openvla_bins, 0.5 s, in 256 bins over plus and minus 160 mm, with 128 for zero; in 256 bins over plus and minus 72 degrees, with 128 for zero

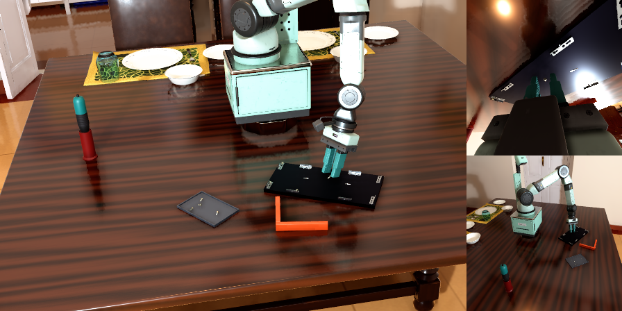R 280 43 1762, -20 93 29, 62 36 -70, 24. Camera 947, -6 -87 -49

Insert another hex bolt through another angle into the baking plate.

128 126 128 92 108 169 66
